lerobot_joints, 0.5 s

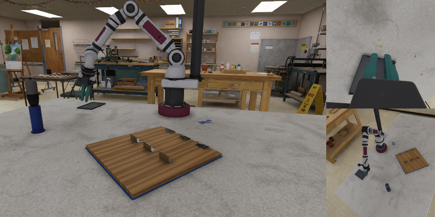R joints 74 40 102 -31 29 -75, 92 -468 69, -9 -30 -95, 25 -93 27, 11. Camera 1015 151 295, -95 -20 -26, -21 98 2
{"j1.pos": 74.0, "j2.pos": 39.7, "j3.pos": 102.2, "j4.pos": -30.6, "j5.pos": 28.5, "j6.pos": -75.3, "grip.pos": 14}

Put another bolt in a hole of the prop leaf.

{"j1.pos": 90.0, "j2.pos": 50.5, "j3.pos": 82.3, "j4.pos": -14.1, "j5.pos": 44.7, "j6.pos": -101.6, "grip.pos": 14}
